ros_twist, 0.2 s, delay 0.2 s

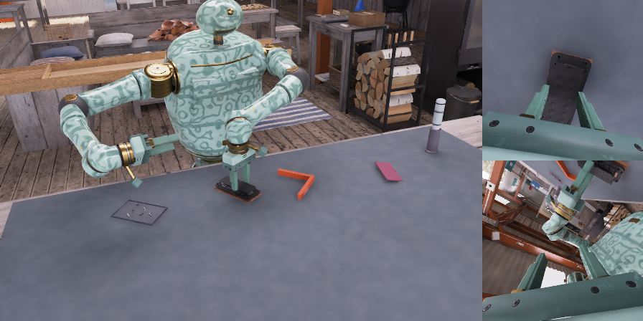R 459 -332 990, 0 100 0, -71 0 -71, 57. L 485 -126 797, 0 -1 -100, 35 -94 0, 47. Base. Camera 1531 -667 1503, -78 41 -47, 49 87 -5

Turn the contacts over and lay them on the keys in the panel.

right_twist: {linear: {x: 0.000, y: 0.000, z: 0.000}, angular: {x: 0.00, y: 0.00, z: 0.00}}
right_gripper: {position: 0.057}
left_twist: {linear: {x: 0.001, y: -0.001, z: -0.002}, angular: {x: 0.00, y: 0.00, z: 0.00}}
left_gripper: {position: 0.041}
cmd_vel: {linear: {x: 0.000, y: 0.000}, angular: {z: 0.00}}
